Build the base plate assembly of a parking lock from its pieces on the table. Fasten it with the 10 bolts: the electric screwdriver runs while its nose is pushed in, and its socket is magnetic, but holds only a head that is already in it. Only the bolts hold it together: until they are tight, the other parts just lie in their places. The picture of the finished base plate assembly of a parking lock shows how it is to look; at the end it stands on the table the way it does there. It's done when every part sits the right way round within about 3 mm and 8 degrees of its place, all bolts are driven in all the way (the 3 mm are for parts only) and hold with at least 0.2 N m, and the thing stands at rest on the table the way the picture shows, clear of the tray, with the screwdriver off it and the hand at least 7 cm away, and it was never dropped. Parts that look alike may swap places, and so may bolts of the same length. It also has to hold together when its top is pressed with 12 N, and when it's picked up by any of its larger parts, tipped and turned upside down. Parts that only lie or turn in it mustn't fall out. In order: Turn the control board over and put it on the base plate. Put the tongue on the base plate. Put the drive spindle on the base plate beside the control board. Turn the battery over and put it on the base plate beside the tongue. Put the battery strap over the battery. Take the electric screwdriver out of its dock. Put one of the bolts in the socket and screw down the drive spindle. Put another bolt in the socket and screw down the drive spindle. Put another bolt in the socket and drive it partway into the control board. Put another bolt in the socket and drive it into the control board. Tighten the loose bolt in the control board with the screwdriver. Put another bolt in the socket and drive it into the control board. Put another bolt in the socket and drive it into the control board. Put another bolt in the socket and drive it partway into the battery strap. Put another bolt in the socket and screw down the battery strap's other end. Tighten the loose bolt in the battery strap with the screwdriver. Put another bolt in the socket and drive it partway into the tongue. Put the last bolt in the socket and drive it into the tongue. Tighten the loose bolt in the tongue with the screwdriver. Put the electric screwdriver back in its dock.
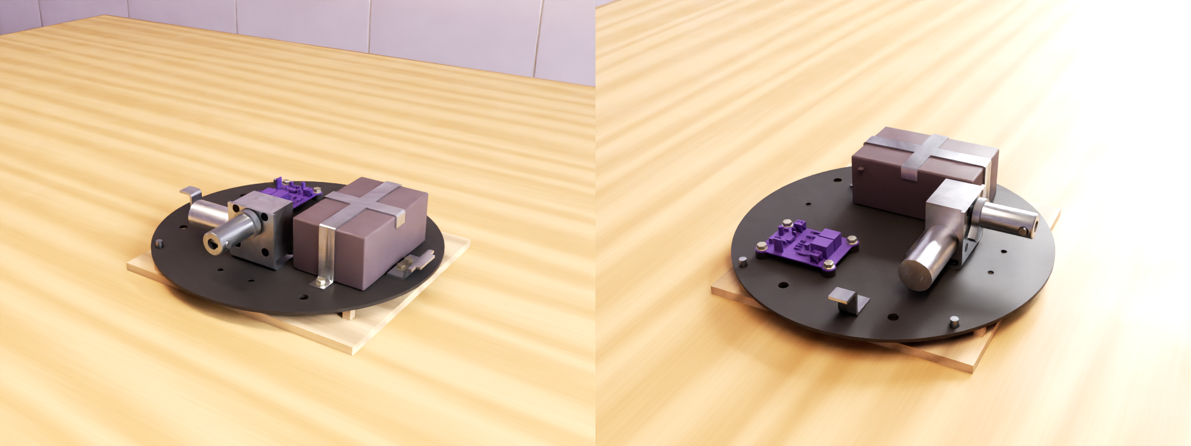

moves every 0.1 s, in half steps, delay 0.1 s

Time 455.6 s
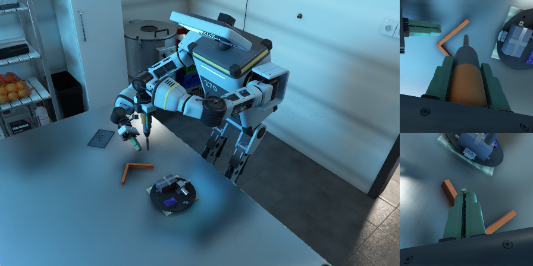C536 R442752549559542431458443430002e434712659 L453707539501600500564500423034e523666513

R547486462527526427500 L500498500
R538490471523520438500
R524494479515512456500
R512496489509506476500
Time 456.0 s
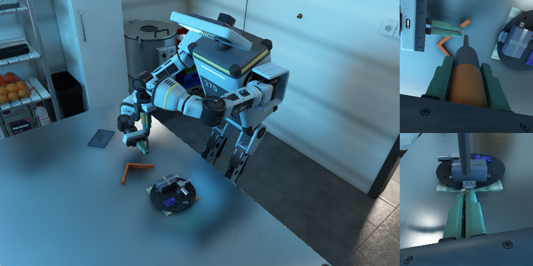C536 R452749541563523425426489434002e439718654 L452707540501600500564500423034e523666513

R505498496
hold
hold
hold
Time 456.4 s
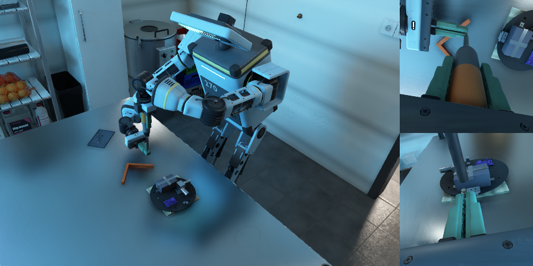C536 R453749540563519425423500436002e440719653 L453707540501600500564500423034e523666513

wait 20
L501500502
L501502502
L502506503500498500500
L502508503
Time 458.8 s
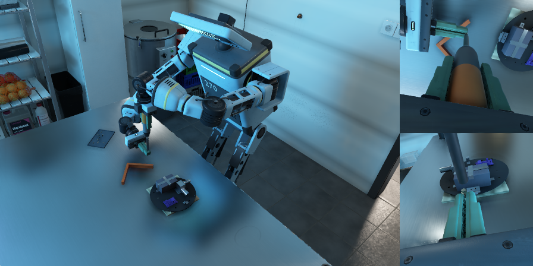C536 R453749540563519425423500436002e440719653 L453707540501600500564500423034e523667513

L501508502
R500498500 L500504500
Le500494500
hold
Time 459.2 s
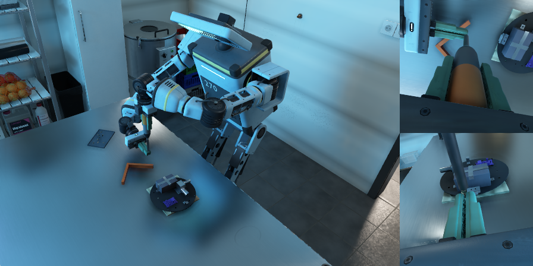C536 R453749540563519425423500436002e440719653 L453709540501600500565500424034e523668513

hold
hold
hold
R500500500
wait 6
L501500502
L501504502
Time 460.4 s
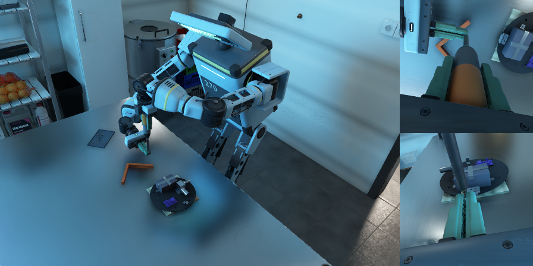C536 R453749540563519425423500436002e440719653 L453709540501600500565500424034e524667513

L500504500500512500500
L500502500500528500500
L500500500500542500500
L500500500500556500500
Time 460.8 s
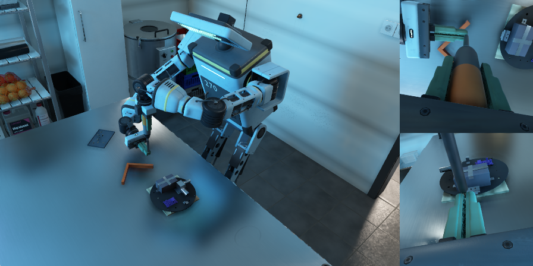C536 R453749540563520425423500436002e440719653 L453710540501600500553500415034e524668513

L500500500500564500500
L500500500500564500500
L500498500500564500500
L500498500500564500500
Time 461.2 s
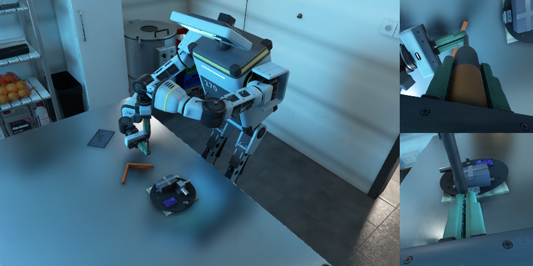C536 R453749540563519425423500436002e440719653 L453710540501600500509500400034e524668513

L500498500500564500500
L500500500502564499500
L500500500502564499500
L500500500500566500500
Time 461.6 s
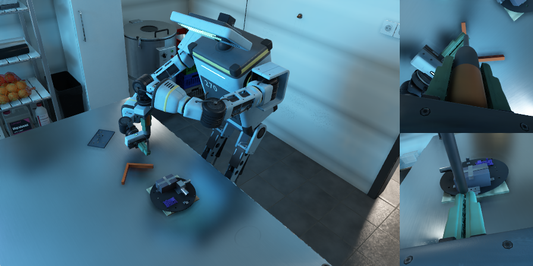C536 R453749540563520425423500436002e440719653 L453710540502600500462501408034e523668513

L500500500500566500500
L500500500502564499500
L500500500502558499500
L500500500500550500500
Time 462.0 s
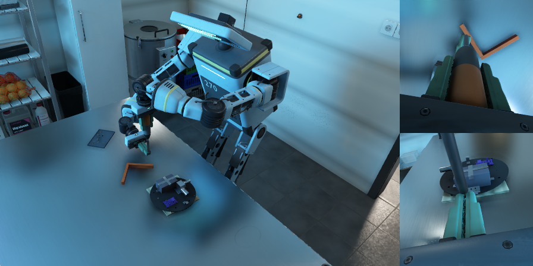C536 R453749540563520425423500436002e440719653 L453711540502600500423501436034e523669513

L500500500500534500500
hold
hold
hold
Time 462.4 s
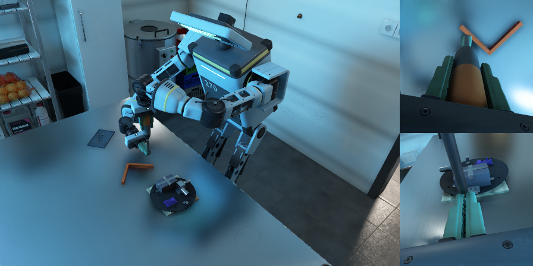C536 R453749540563520425423500436002e440719653 L453711540501600500412501453034e523669513

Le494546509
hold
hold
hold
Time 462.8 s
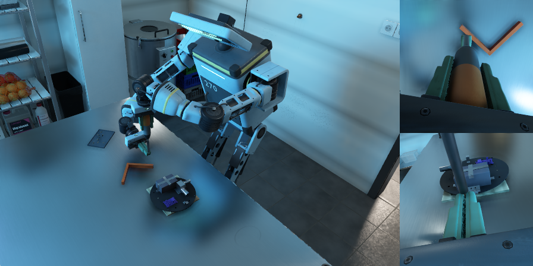C536 R453749540563520425423500436002e440719653 L453711540502600500412501453034e522675515

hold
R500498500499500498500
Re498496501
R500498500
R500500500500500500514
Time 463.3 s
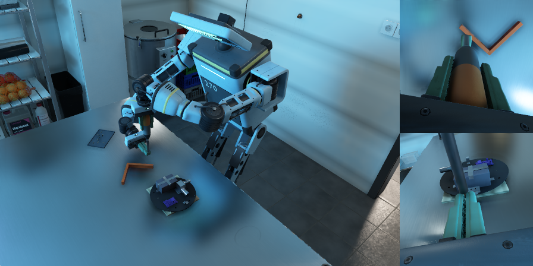C536 R453749540563519425423500436002e440719653 L453711540501600500412501453034e522674515

R501500502500500500513
hold
hold
hold
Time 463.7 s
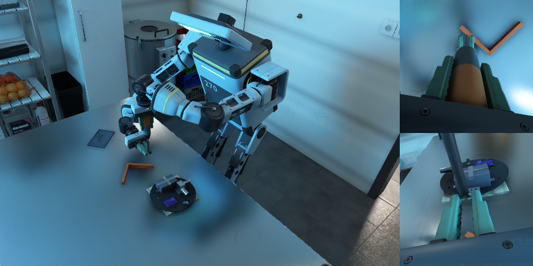C536 R453749540563519425423500436015e440719653 L453711540502600500412501453034e522675515

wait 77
R498500501 L500496500
R493498508 L500490500
R486496515 L502482499e504480495
R476496528498498507500 L510478490500504500500e512468483
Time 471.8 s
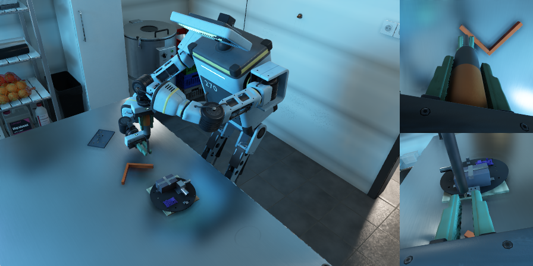C536 R453749541563519425423500436015e439719654 L453710540502600500412501453034e522674515

R465498539493496518494 L522478476500506500500e524464472
R459502541488490537500 L537488457500510500500e543466457
R455506537481484554500 L550498440502514499500
R454512535475478566500 L561510429502516499500e566502445
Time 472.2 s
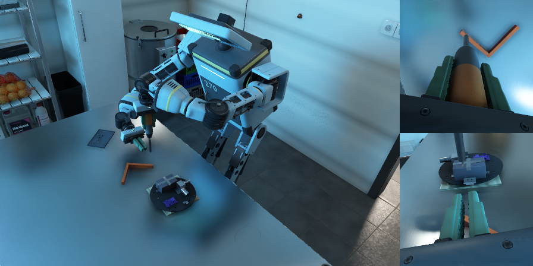C536 R446748548562525426427486434008e437716659 L457707535501600499410501457034e527667509

R451516535474472572500 L564516429502516499500
R450514533475468574500 L565516431500516500500
R447516533477466572500e482472506 L564518432500516500500
R448516534479460571500 L564516429502516499500
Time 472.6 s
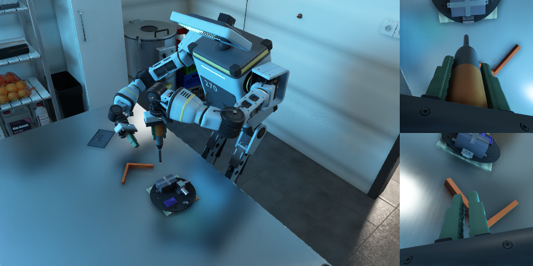C536 R435751556558544431460442429008e434712662 L471710520501600500405501468034e542669497

R449514536477456570500 L563516430502516499500e573504467
R452514536481452567500 L555522441500514500500
R452512536484450565500 L543528457500510500500
R449512536484446562500 L525536476499506498500
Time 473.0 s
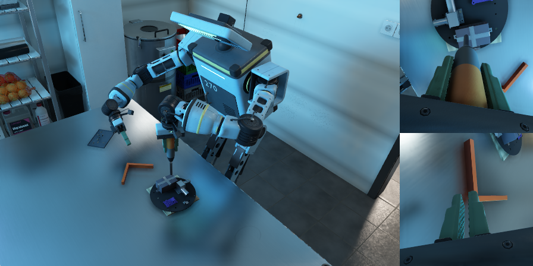C536 R424755563551563441519425437008e431706664 L484715505501600501402502479034e558671490

R449516536486444561500 L510538490
R448514534489440558500e489474496 L503532500500502500500
R448512537491438554500 L501520502
R449510536493434553500 L501510502
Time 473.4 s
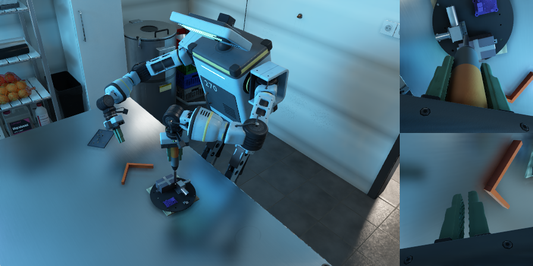C536 R413758571541578453573441465008e428702663 L487722502502600500402502482034e562675489

R449514536496432551500 L500502500
R449512536498430547500
R448510537500428543500
R449510539503426540500e493478488
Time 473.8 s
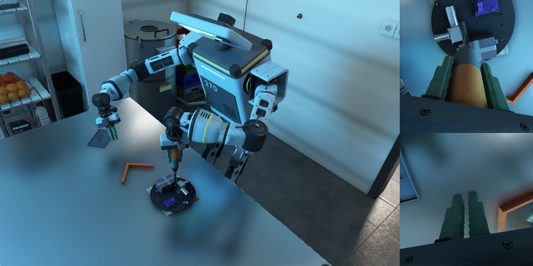C536 R402760579529590467596473511008e427698661 L487724502502600500402502483034e562676489

R449510539505426539500
R449510539508424537500
R451510537511422532500
R449508536513424528500
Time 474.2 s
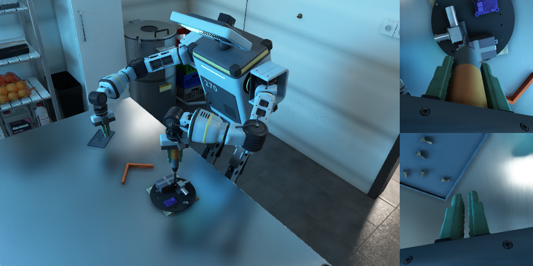C536 R392762586517597481583496556008e426694659 L487724502502600500402502483034e562676489

R452506533515430524500
R462506526513446518500
R474504515508464511500e498488491
R488502507504482505500
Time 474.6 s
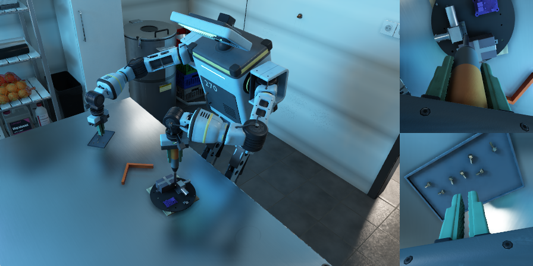C536 R381764595503600498539501592008e425692655 L487724502502600500402502483034e562676489

hold
hold
hold
hold
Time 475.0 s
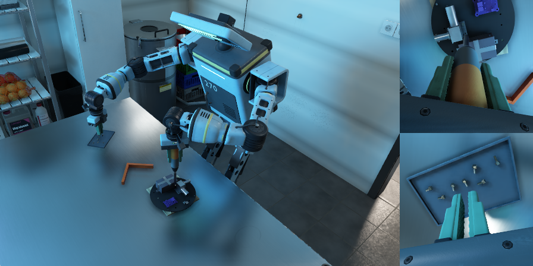C536 R379764595501600500531500595008e425691655 L487724502502600500402502483034e562676489

hold
hold
hold
hold
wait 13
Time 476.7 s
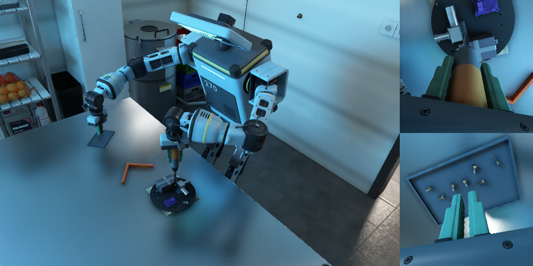C536 R379764595501600500531500595008e425691655 L487724502502600500402502483034e562676489

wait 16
L500500500
L501510502
L502518503
L502524503
L501524502
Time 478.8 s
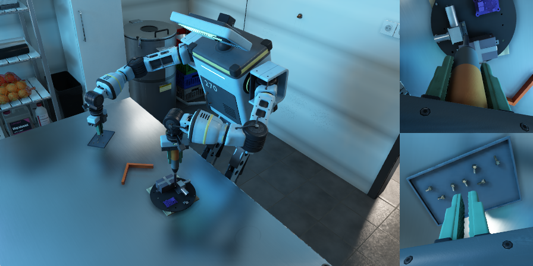C536 R379764595501600500531500595008e425691655 L487726502502600500402502483034e562677489

L500518500
L500508500
L501502502
L501500502
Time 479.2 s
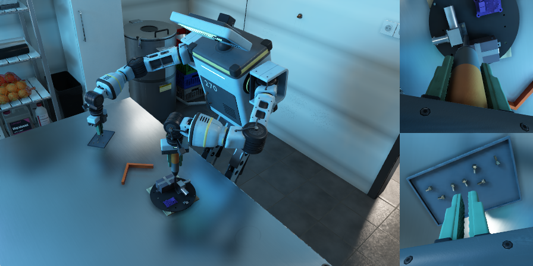C536 R379764595501600500531500595008e425691655 L487731502502600500402502482034e563679489

hold
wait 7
L500498503
L500500503
hold
